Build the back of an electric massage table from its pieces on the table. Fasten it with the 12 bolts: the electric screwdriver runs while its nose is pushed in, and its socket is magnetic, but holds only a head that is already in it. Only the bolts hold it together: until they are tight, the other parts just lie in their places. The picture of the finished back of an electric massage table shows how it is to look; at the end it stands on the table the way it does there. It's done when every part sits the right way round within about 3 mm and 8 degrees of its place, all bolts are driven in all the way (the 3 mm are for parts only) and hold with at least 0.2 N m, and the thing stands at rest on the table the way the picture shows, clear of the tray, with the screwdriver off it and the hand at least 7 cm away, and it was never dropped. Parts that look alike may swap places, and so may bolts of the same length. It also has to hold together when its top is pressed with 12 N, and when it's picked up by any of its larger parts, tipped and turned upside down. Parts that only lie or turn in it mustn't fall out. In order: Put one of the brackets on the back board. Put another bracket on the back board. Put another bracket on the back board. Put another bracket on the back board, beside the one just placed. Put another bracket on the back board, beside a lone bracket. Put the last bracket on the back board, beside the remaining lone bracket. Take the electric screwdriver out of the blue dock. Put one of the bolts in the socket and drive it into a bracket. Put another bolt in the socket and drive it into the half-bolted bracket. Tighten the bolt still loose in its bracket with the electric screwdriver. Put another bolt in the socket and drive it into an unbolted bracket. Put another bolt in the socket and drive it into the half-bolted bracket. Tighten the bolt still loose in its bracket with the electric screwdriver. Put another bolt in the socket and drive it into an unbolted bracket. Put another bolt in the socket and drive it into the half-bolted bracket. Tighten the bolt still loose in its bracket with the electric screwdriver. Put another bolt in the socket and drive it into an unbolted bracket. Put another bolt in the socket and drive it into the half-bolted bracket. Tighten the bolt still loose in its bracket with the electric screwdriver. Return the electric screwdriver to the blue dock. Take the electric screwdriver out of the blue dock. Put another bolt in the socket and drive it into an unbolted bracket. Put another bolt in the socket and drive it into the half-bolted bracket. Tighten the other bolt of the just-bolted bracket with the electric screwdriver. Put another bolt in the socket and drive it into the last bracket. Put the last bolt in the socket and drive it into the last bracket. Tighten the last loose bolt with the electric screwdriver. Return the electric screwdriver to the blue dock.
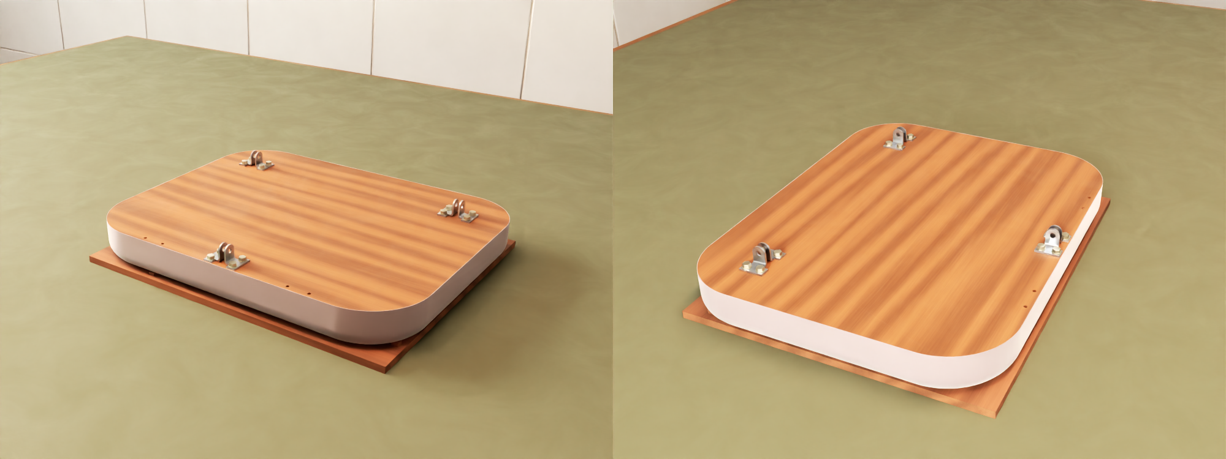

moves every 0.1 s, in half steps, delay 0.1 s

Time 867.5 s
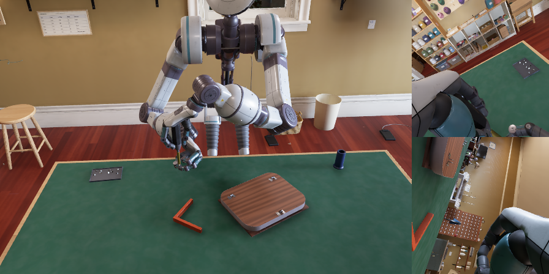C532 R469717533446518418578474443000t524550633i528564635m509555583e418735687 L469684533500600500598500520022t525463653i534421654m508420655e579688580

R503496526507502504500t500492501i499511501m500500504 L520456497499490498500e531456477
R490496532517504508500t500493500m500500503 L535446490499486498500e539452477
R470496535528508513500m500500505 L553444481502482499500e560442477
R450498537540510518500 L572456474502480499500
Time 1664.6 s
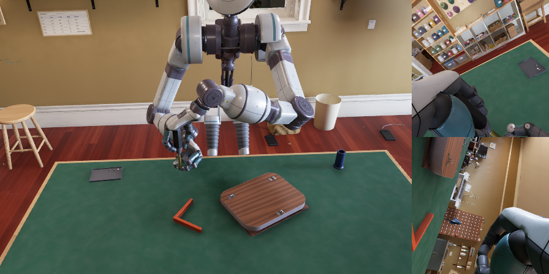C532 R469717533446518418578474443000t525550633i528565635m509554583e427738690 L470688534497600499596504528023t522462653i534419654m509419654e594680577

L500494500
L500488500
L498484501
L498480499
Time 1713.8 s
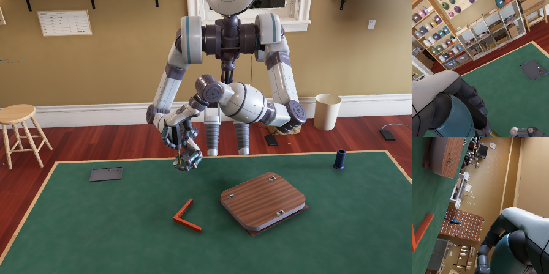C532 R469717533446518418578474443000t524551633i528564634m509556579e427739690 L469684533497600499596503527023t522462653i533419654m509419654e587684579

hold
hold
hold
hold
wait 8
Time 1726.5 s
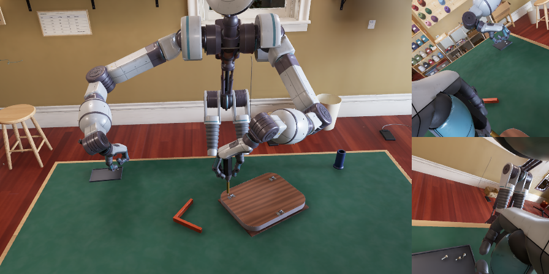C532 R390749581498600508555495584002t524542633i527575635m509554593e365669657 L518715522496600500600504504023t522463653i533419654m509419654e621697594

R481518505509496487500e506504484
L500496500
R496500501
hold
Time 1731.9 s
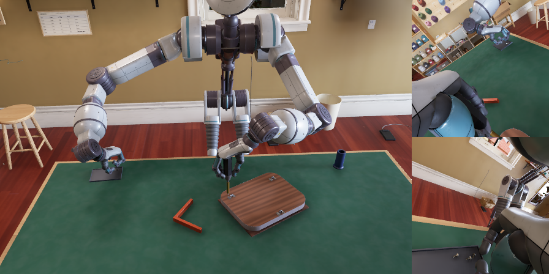C532 R386752582506599513552486584002t524542633i527575635m509554593e366669654 L518715522496600500600504504023t521463653i533419654m509419654e621697594

hold
Lt503474491
hold
hold
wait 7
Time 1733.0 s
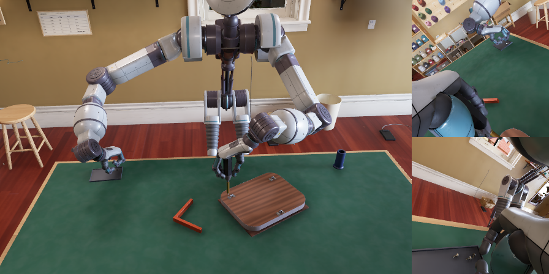C532 R386752582506599513552486584002t524542633i527575635m509554593e366669654 L518715522496600500600504504023t521463653i534419654m509419654e621697594

hold
hold
hold
hold
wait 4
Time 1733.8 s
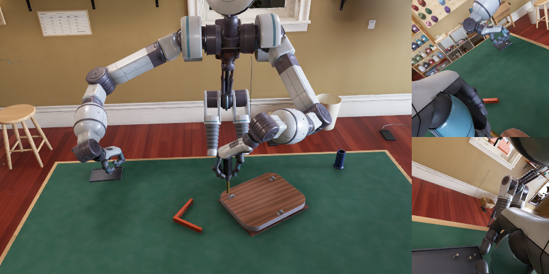C532 R386752582506599513552486584002t524542633i527575635m509554593e366669654 L518715522496600500600504504023t521463653i534419654m509419654e621697594

hold
hold
hold
hold
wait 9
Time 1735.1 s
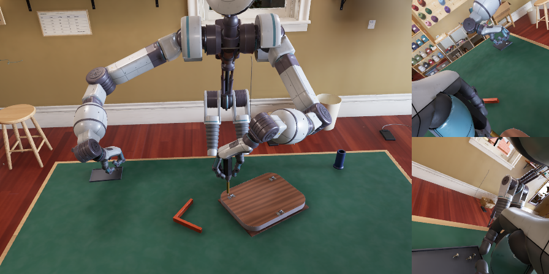C532 R386752582506599513552486584002t524542633i527575635m509554593e366669654 L518715522496600500600504504023t521463653i534419654m509419654e621697594

hold
hold
Lt504474491
hold
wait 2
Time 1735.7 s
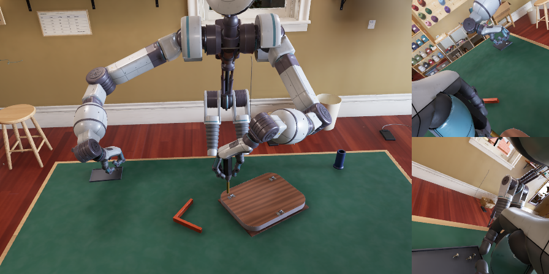C532 R386752582506599513552486584002t524542633i527575635m509554593e366669654 L518715522496600500600504504023t522463653i534419654m509419654e621697594

hold
Lt503474491
hold
hold
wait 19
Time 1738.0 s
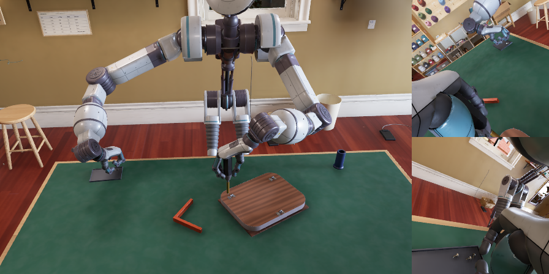C532 R386752582506599513552486584002t524542633i527575635m509554593e366669654 L518715522496600500600504504023t522463653i534419654m509419654e621697594

hold
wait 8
Li497515495
hold
hold
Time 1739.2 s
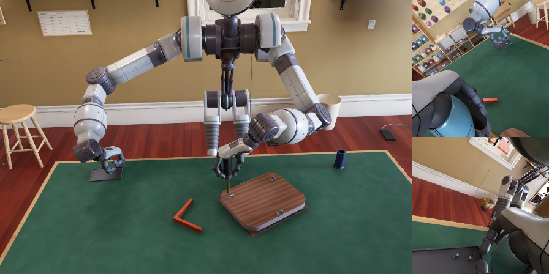C532 R386752582506599513552486584002t524542633i527575635m509554593e366669654 L518715522496600500600504504023t522463653i533419654m509419654e621697594

hold
hold
Lt502474491
hold
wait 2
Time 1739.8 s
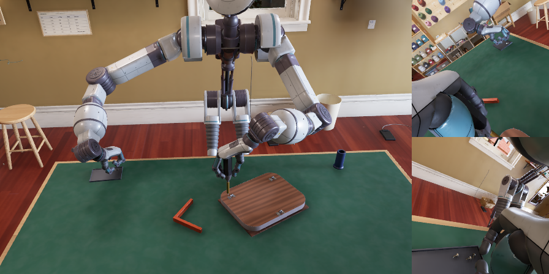C532 R386752582506599513552486584002t524542633i527575635m509554593e366669654 L518715522496600500600504504023t521463653i533419654m509419654e621697594

hold
hold
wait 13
R501500502500498500500 Lt503473491i499513496
R499504504 L502500501
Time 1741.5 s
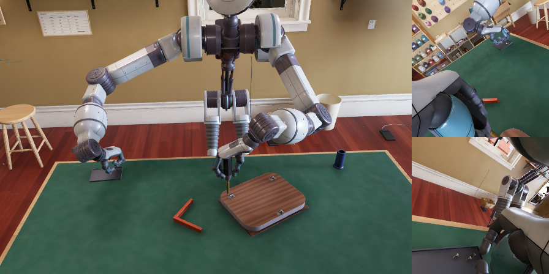C532 R386752582506599513552486584002t524542633i527575635m509554593e366669654 L518715522496600500600504504023t521463653i533419654m509419654e621697594

R498506507498496501500 L506504500
R495510512496494501500 L508508500
R494514514495494504500 L508512500
R492520517495494504500 L508514500
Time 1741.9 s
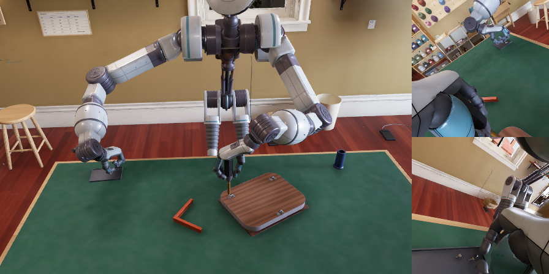C532 R385754584504599511549488587002t524542633i527575635m509554593e366668656 L520717522496600500600504504023t521462653i534419654m509419654e622697595

R494522514494494502500 L508514500
R496520509496494501500 L504510499
R497516505 L502508499
R499512502
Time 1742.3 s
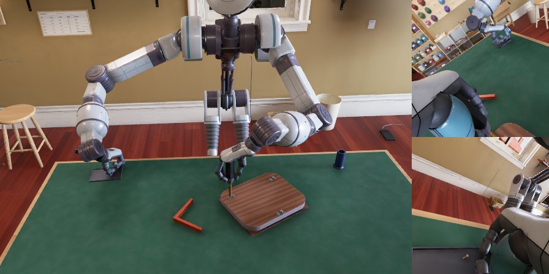C532 R385758586503600509546491589002t524542633i527575635m509554593e365668657 L521719522496600500600504504023t521462653i534419654m509419654e622698596

R500508500t500504500i500497500
Rt500506500i500495500 L500498500
R501504502500498500500
Ri501495500
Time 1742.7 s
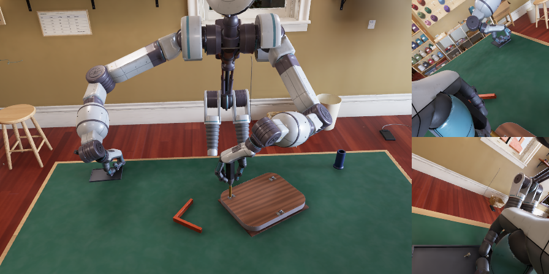C532 R384759586503600508546491589000t524547633i527571635m509554593e365669657 L521720522496600500600504504023t521462653i534419654m509419654e622699596

Rt500502501i501495501
Rt500498500i500500499
Rt501501499i500499499m500500498
Ri500499498m500499496
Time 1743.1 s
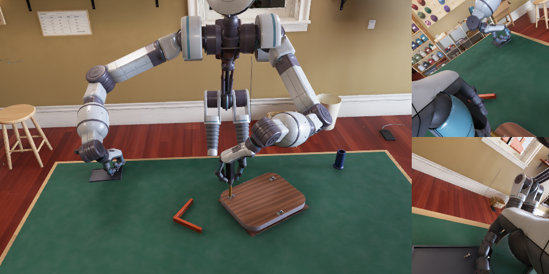C532 R384759587502600508545491589000t524547633i528569635m509554593e365668657 L521720522496600500600504504023t521462653i534419654m509419654e622699596

Rt500502499i500498499 L500498500
Rm500500496
Rm500500496
hold
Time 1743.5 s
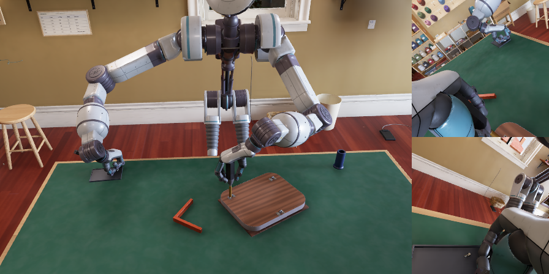C532 R384759586503600508545491589000t524548632i527569635m509554588e365669657 L521720522496600500600504504023t521462653i534419654m509419654e622699596

Rm500501497
hold
Rm500501498
Rt501502500
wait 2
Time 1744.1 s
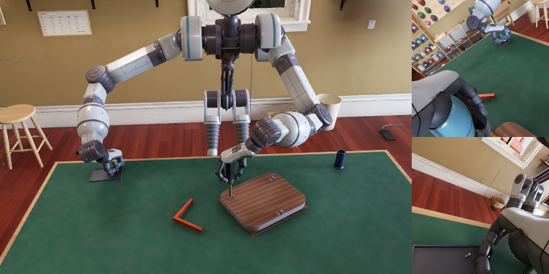C532 R384759586503600508545491589000t524548632i527569635m509555583e365669657 L521720522496600500600504504023t521462653i534419654m509419654e622699596

hold
Re517554518 Le480524510
hold
Rt500502499i500497499
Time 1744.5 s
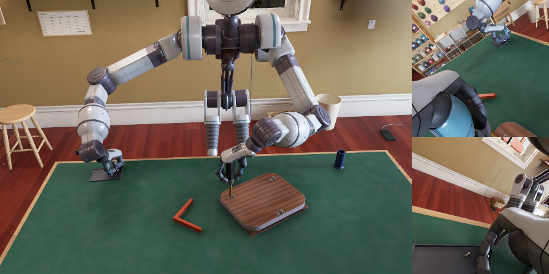C532 R385759587503600509545491589000t524548632i527569635m509555583e367675660 L521720522496600500600504504023t521462653i534419654m509419654e620702598

Rm500500499 L499494498498500501500
Rt500503499i501496498m500500498
Rm500501497
Rm500501497
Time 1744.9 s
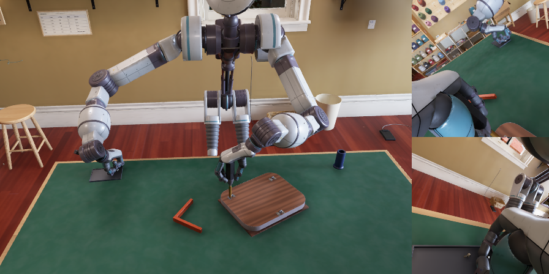C532 R384759587503600509545491589000t524548632i528569635m509555581e367675660 L521720522496600499600504504023t521462653i534419654m509419654e620702598

hold
hold
Rm500500499
hold
hold
hold
hold
hold
hold
hold
hold
hold
hold
hold
hold
hold
hold
hold
hold
Rt501503499
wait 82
R500498500
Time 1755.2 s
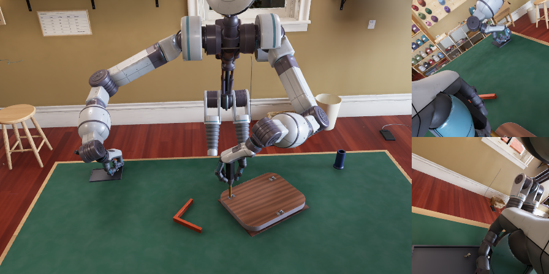C532 R384759587503600509545491589000t525548632i528569635m509556579e367675660 L521720522496600499600504504023t521462653i534419654m509419654e620702598

R500492500500502500500
R502482499499506504500
R503476497497512511500 L501500502
R509476495495518520500
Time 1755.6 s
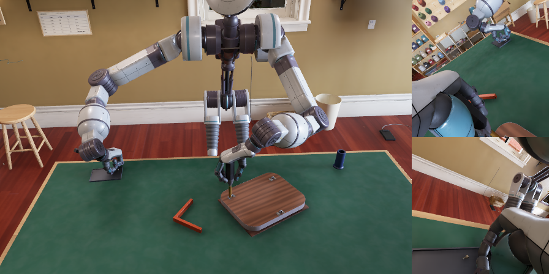C532 R385756586499600508549494587000t525548632i528569635m509556579e366673661 L521720522496600499600504504023t521462653i534419654m509419654e620702598

R513480494494526524500
R514484492493530527500 L500500500
R514488490492530525500
R516490489494530522500
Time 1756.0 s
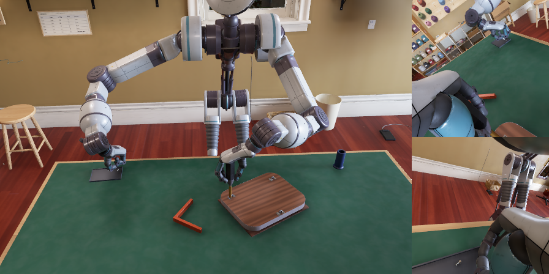C532 R386753585484599505563506578000t525548632i528569635m509556579e365671662 L521720522496600499600504504023t521462653i534419654m509419654e620702598

R515492488494532522500 L500500500
R515494488492532523500
R515494488491534521500
R515494488491534519500 L501500502
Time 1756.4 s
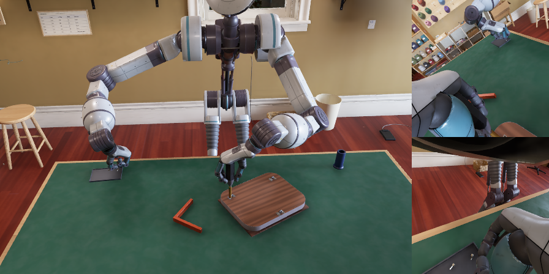C532 R389751582467594506578523559000t525548632i528569635m509556579e364670663 L521721522496600499600504504023t521462653i534419654m509419654e620702598

R515494488490534517500
R515496488488534518500
R515496488488536516500 L500498500
R515496486487536514500
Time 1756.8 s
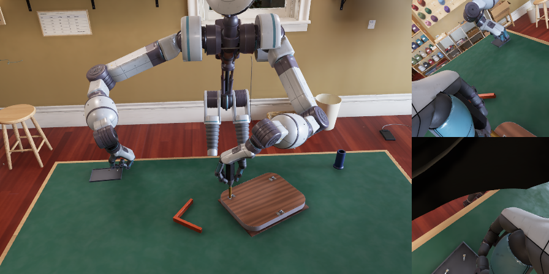C532 R391750580458590509585536539000t525548632i528569635m509556579e364669663 L521721522496600499600504504023t521462653i534419654m509419654e620702598

R515496486489536511500
R513498486489536511500
R515498486489536511500
R513498486486536510500
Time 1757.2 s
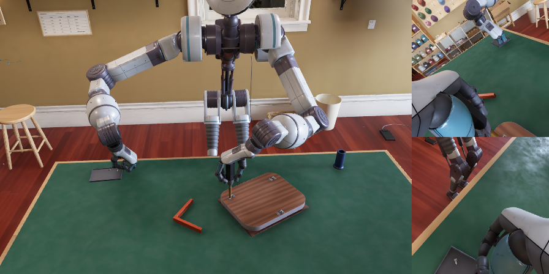C532 R394750577452587514588546513000t525548632i528569635m509556579e364669664 L521721522496600499600504504023t521462653i534419654m509419654e620702598

R513498486486536508500 L500498500
R513498486485536506500
R513498486485536506500
R513500486485536506500
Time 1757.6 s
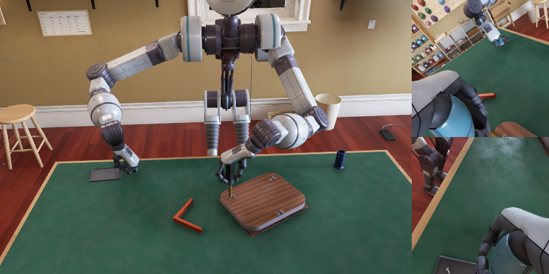C532 R397749574451585519585551485000t525548632i528569635m509556579e364668666 L521721522496600499600504504023t521462653i534419654m509419654e620702598

R513500486485538504500
R513500486486538502500
R511500487485536500500
R511500487484536500500
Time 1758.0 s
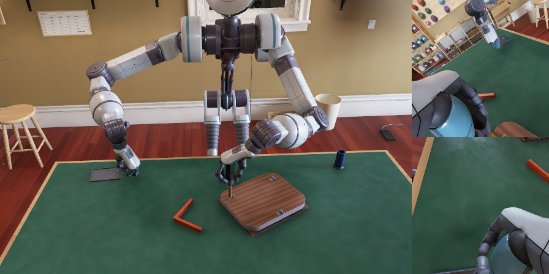C532 R400749571454586523575551459000t525548632i528569635m509556579e363668668 L521721522496600499600504504023t521462653i534419654m509419654e620702598

R511500487483536498500
R511502487482536497500
R509502487482536497500
R509504489482536495500
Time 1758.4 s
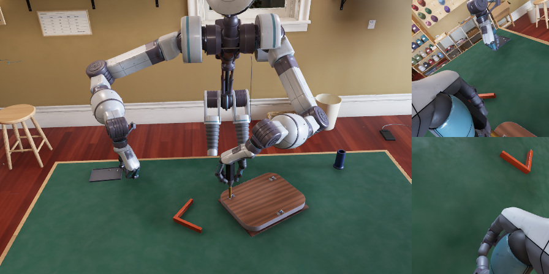C532 R402750568463589525560544433000t525548632i528569635m509556579e362666671 L521721522496600499600504504023t521462653i534419654m509419654e620702598

R511504489482536495500
R509504489481536493500
R509506489481536493500
R508508492481534491500
